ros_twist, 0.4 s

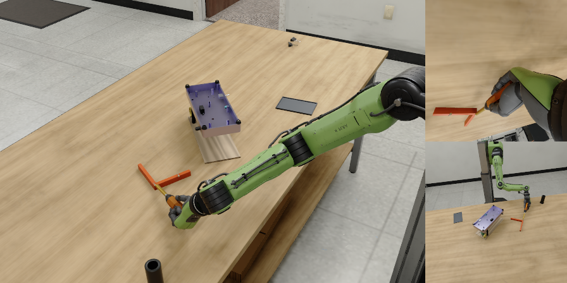R 393 -624 51, -23 -95 -22, 48 8 -87, 20, tips 15 30 124, 23 63 125, 6 67 125, -10 43 56. Base. Camera 964 127 937, -57 -59 -58, -70 71 -4

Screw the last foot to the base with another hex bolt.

twist: {linear: {x: -0.002, y: -0.007, z: -0.002}, angular: {x: -0.02, y: 0.00, z: -0.01}}
gripper: {position: 0.005}
thumb: {thumb_x: 0.000, thumb_y: 0.000, thumb_z: 0.000}
index: {index_x: 0.000, index_y: 0.000, index_z: 0.000}
middle: {middle_x: 0.000, middle_y: 0.000, middle_z: 0.000}
ring: {ring_x: 0.000, ring_y: 0.000, ring_z: 0.000}
cmd_vel: {linear: {x: 0.000, y: 0.000}, angular: {z: 0.000}}
